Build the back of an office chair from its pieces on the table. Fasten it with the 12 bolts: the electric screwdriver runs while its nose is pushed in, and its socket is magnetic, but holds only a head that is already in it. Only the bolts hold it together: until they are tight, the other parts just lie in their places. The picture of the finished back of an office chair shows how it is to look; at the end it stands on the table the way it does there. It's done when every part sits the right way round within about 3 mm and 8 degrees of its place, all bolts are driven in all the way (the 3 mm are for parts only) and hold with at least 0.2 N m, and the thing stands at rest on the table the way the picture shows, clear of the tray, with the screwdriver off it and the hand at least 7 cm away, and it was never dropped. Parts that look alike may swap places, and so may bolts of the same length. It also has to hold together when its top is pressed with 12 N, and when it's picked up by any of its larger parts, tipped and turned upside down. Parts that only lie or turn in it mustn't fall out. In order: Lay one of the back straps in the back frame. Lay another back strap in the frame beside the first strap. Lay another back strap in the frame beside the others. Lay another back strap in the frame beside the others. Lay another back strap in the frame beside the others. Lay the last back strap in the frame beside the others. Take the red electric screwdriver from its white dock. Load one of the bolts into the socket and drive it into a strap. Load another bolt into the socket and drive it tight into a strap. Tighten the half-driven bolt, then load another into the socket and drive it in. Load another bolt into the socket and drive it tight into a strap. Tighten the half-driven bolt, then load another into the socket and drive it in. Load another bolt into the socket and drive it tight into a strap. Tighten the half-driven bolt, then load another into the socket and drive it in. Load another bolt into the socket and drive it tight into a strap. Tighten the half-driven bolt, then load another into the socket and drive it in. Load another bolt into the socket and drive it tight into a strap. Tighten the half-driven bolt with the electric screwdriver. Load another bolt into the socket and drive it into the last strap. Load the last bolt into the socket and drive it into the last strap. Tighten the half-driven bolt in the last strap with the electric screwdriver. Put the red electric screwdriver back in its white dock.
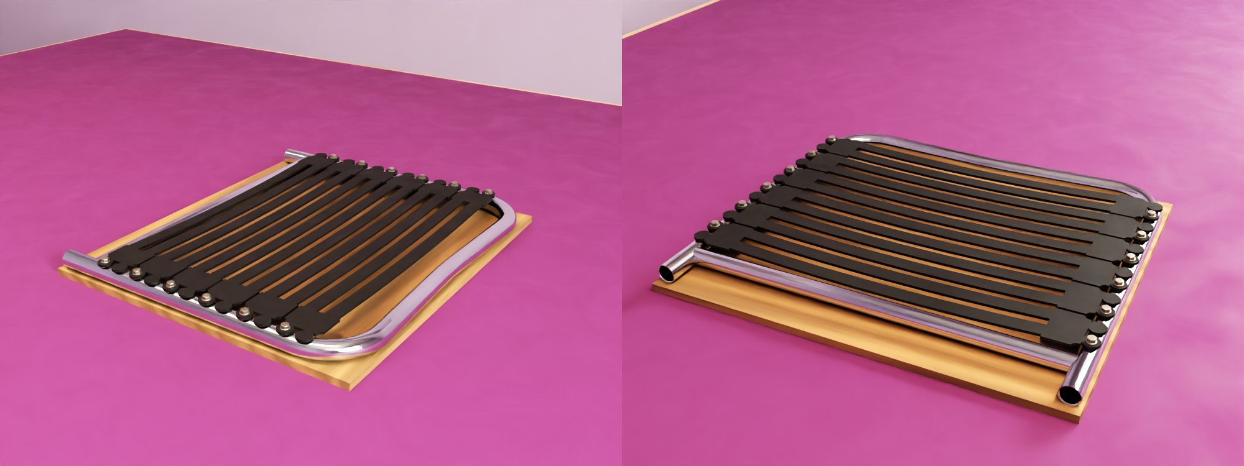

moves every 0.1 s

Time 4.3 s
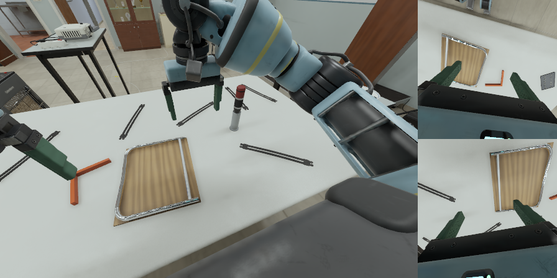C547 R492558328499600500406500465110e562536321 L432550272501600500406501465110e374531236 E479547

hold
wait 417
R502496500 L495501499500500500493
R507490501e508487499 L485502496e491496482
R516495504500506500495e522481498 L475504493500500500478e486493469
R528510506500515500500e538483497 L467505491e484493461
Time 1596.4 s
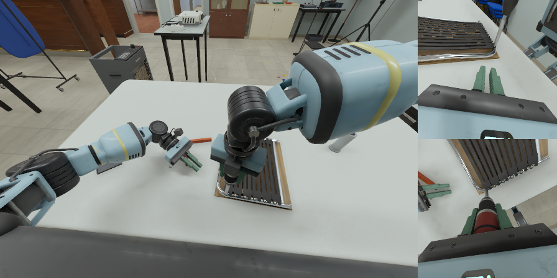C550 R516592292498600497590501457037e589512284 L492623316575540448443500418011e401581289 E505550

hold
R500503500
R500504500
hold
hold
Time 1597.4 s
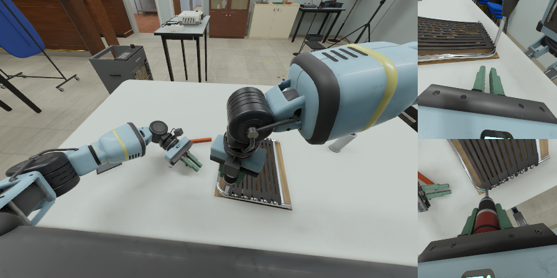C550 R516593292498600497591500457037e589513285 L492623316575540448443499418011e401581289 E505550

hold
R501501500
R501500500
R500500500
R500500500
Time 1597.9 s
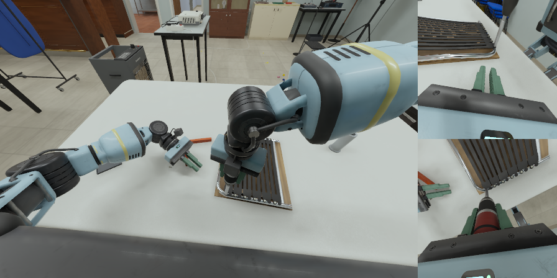C550 R516592292498600497590501457037e589512284 L492623316575540448443499418011e401581289 E505550

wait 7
R500501500
hold
hold
hold
hold
hold
L500498500
L499488500
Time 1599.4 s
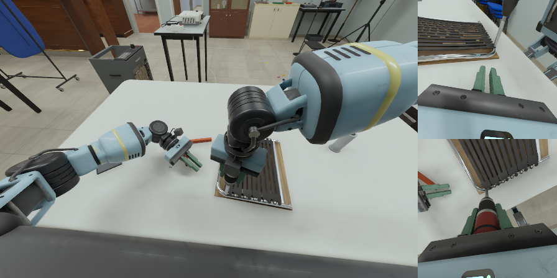C550 R516592292498600497590501457037e589512284 L492622316575540448443499418011e401580289 E505550

L496479500501502501500
L486481500505513505500
L476488500509526509500
L474495500513535511500e528473525
L475500500515540511500
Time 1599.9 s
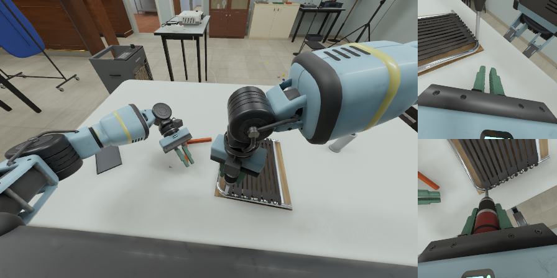C550 R516592292498600497590501457037e589512284 L482615315545557431416501446011e406571295 E505550

L476502501518542510500
L478504503520542507503
L479504505520542503500e514479510
L480503506520542501496
L482503507520541498500
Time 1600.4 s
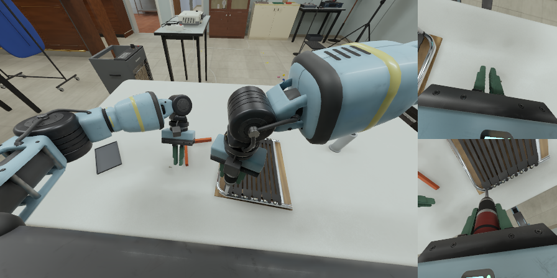C550 R516592292498600497590501457037e589512284 L471617318489583446402501521010e416560302 E505550

L484503508520541494500
L486503508518541491500
L488503508516541489500e475489494
L489504507514541486500
L490505506512541484500
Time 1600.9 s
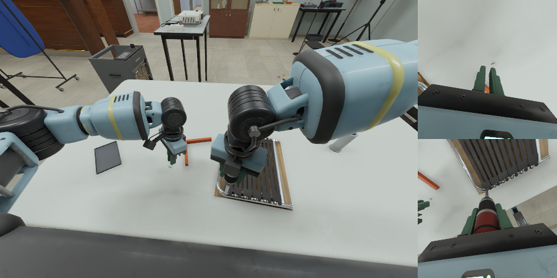C550 R516592292497600497590501457037e590512284 L464618321483598488445501584010e405554300 E505550

L492507505509541482500
L494509504506540481500e464503479
L496512502503538481500
L499515501501535483500
L501516499500525487500
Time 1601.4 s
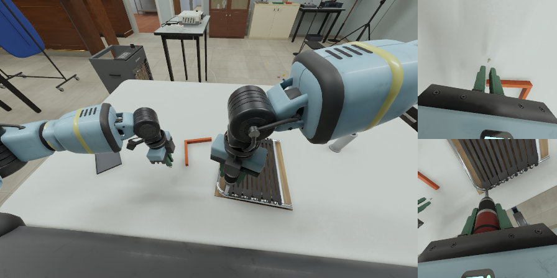C550 R516592292498600497590501457037e590512284 L462625323513599498512501599010e388557290 E505550

L501513500500514493500
L500508500500506497500
hold
hold
L501500500
hold
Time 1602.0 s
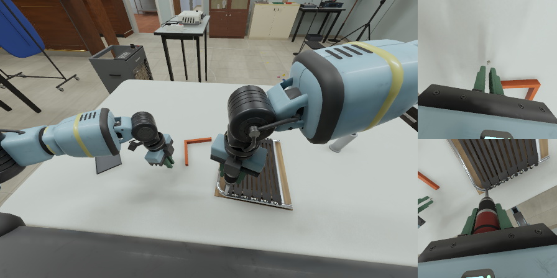C550 R516592292498600497590501457037e590512284 L462628323517598496520500598010e386560288 E505550

hold
hold
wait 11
L500502500
L501508499
L502513499
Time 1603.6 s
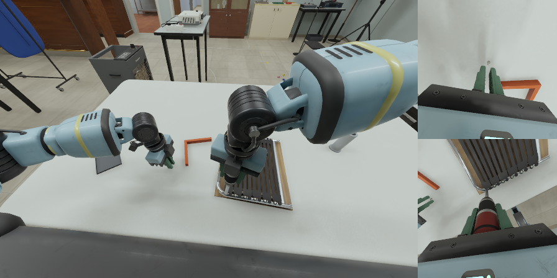C550 R516592292498600497590501457037e590512284 L462629323517598496520500598010e387560288 E505550

L501512499
L500508500
L500504501
Le501497501
hold
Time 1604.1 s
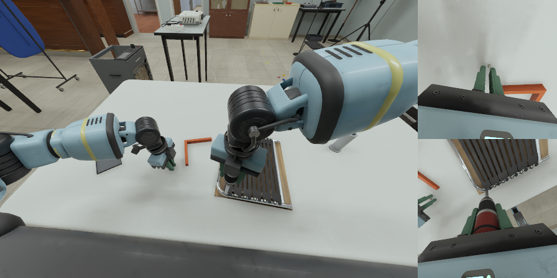C550 R516592292498600497590501457037e590512284 L463632323517598496520500598010e387562288 E505550

hold
hold
L500502500500500500490
hold
hold
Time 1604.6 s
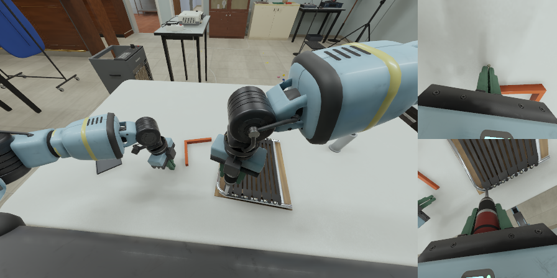C550 R516592292498600497590501457037e589512284 L463633323517598496520500598002e387561288 E505550

hold
hold
hold
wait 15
L500500500500499500500
L499492500500495502500
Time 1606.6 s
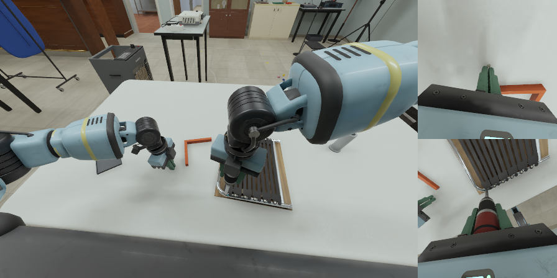C550 R516592292498600497590501457037e589512284 L463633323517598497519500598002e387561288 E505550

L498482501500488506500
L498478501500476512500
L499480499499465517500
L501483498496460520500e529490521
L503485498493459520500
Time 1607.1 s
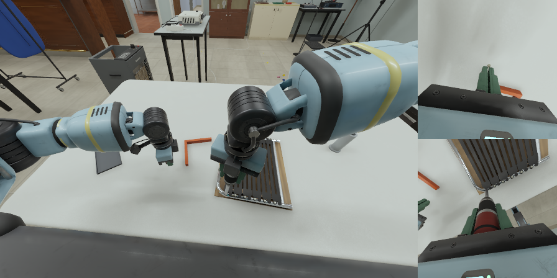C550 R516592292498600497590501457037e589512284 L462623322495600497471501596002e395557294 E505550

L505488496490459519500
L508490494488459517500
L511492493486459514500e530502512
L513494492484459512500e526501509
L515496492482459509500e521499506
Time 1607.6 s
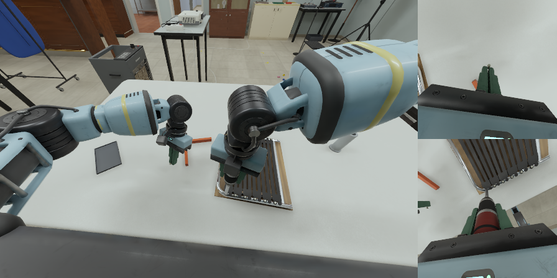C550 R516592292498600497590501457037e590512284 L467617319480590462412501548002e412556302 E505550

L517496492481459506500
L519497493480459503500
L520498493480459500500e495517496
L521497495480459497500
L523496498481459494500
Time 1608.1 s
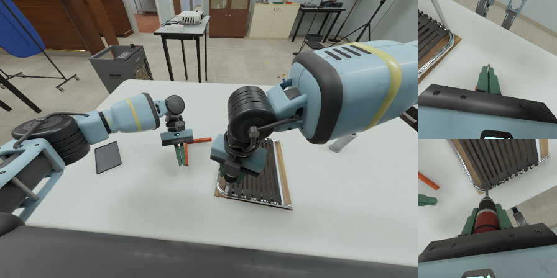C550 R516592292498600496590501457037e589512284 L477615315520568429404500473002e413563301 E505550

L525497500482458490500
L527500500484459488500
L526508500488466489500
L523514501492476491500
L515518500496487495500
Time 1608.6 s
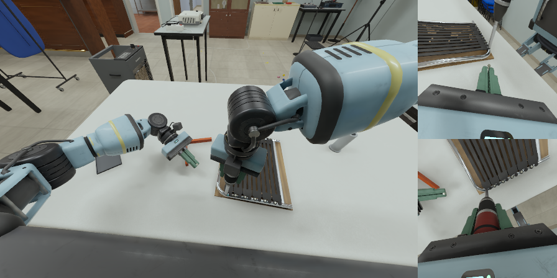C550 R516592292498600497590501457037e590512284 L491618315572542445440499420002e401576291 E505550

L506518500499495498500
L501511500
hold
hold
L500500500
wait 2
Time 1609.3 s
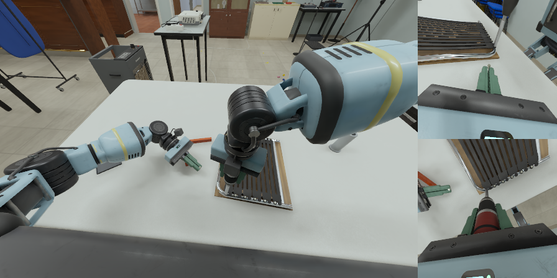C550 R516592292498600497590501457037e590512284 L492623315575540448443499418002e401579289 E505550

hold
hold
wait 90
R500499500
R497491503500499500500
R492482507500497500500
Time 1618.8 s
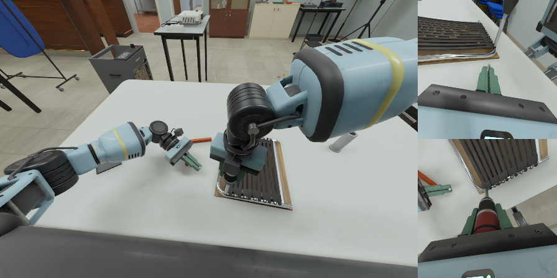C550 R515590293498600496591501459037e589512284 L492623315575540448443499418002e401579289 E505550

R484480514500491500500
R478485520500486500500
R477489522500483500500
R479491521501482500500
R480492519501482500500
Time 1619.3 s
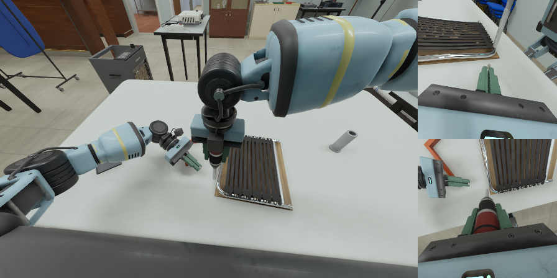C550 R504583303499600496599500485037e579513287 L492623315575540448443499418002e401579289 E505550

R480492518500483500500
R479491519500484500500e476502505
R479492520500485500500
R482496517501489501500
R487501512501493500500
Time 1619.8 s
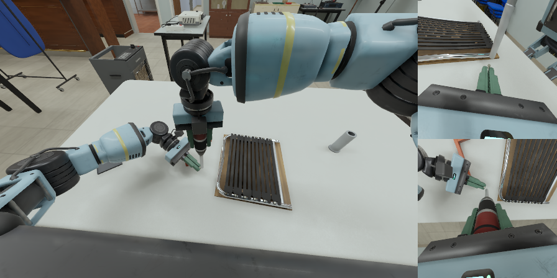C550 R494581313500600496599500511037e567516291 L492624316575540447443499418002e402580289 E505550

R493500506
R498499502500499500500
hold
hold
R500499499
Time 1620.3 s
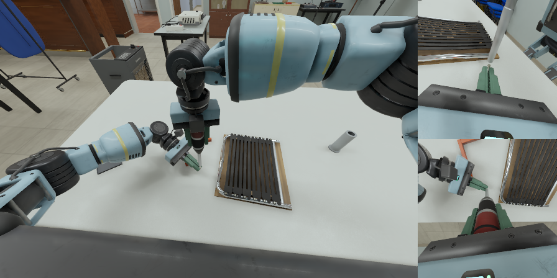C550 R493581315500600496599500513037e565517291 L492623316575540448443499418002e401580289 E505550

hold
hold
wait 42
R500502500
R499506500
R499508500
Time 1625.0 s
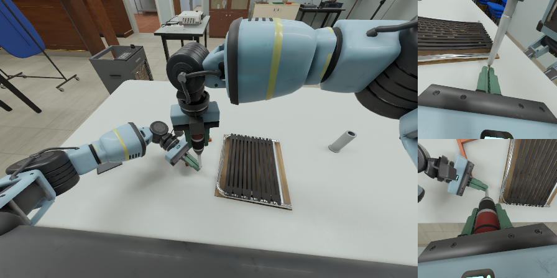C550 R493584314501600496599500513037e565518291 L492623316575540448443499418002e401580289 E505550

R499506500
R499502500500505500500
R499500500500513500500 L500499500
R499500500500518500500
R499500499500519500500
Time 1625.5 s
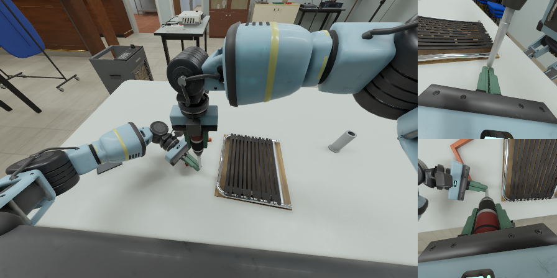C550 R492585315500600496600500493037e564518291 L492624316575540448443499418002e401580289 E505550

R500500499500519500500
R500499500500519500500
R500499500500519500500
R499500500500519500500
R499500500500519500500e498494498
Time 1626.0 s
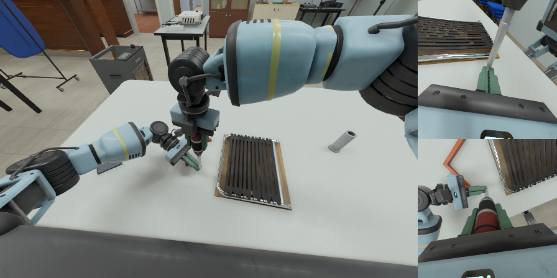C550 R492585315498600496591500459037e564516291 L492624316575540448443499418002e401580289 E505550

R499500500500518500500
R499499500500518500500
R499499500500519500500
R500500500500519500500
R500500500500519501500
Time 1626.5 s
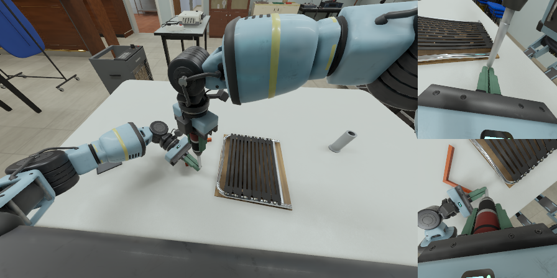C550 R492584315497600497571500430037e564513290 L492623316575540448443499418002e401580289 E505550

R500500500500519501500
R499500501500518500500
R499500500500512500500
R500500500500505500500
hold
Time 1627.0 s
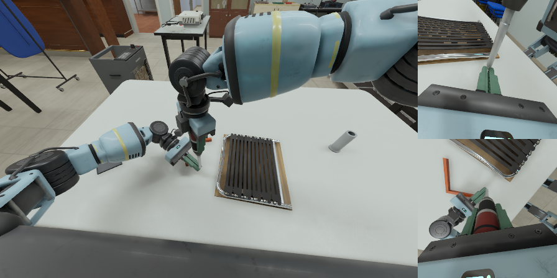C550 R491584315497600498554500416037e563511289 L492623316575540448443499418002e401580289 E505550

hold
hold
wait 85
R500498500
R500496500
R500495500500496500500
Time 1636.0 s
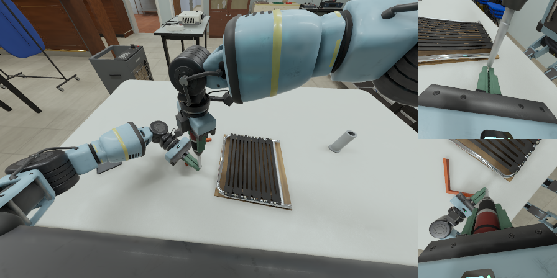C550 R491584315497600498555500416037e564511289 L492623316575540448443499418002e401580289 E505550

R500496500500489500500
R500498499500484500500
R500499499500483500500
R500499500500482500500
R501499500500482500500
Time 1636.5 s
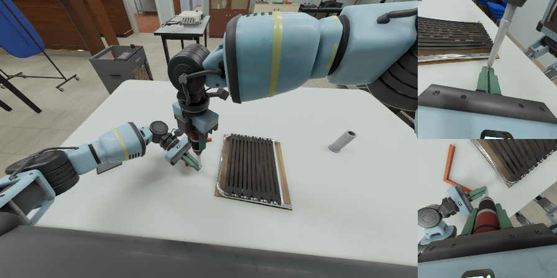C550 R492583315498600497577500436037e564513290 L492623316575540448443499418002e401580289 E505550

R501499499500482500500
R500499499500482500500
R500499500500482500500
R501499500500483500500
R501498499500483500500
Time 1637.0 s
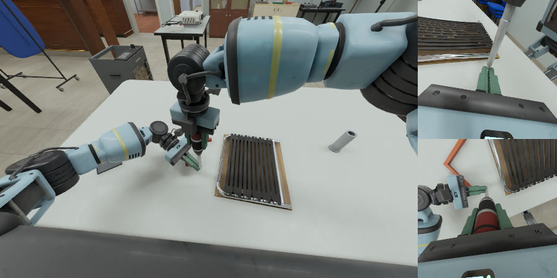C550 R492584314499600496594500465037e564516291 L492623316575540448443499418002e401580289 E505550

R500498499500482500500
R500499500500482500500
R500499500500483500500e499500500
R501499500500486500500
R500500500
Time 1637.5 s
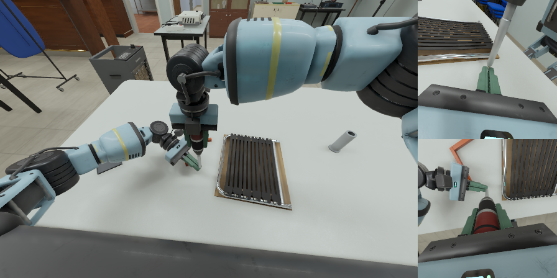C550 R492584314500600496600500494037e564517291 L492623316575540448443499418002e401580289 E505550

R500501500
R500501500
R500501500
R500501499
hold
